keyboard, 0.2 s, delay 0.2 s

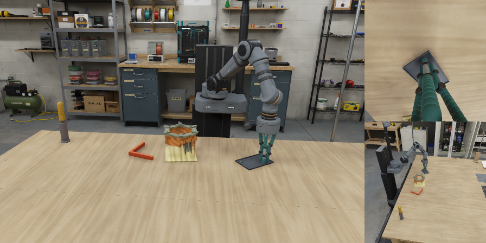R 382 580 1134, 0 100 0, 60 0 -80, 14. Base. Camera 595, 0 33 94, 100 0 0

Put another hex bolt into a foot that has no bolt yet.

> x5
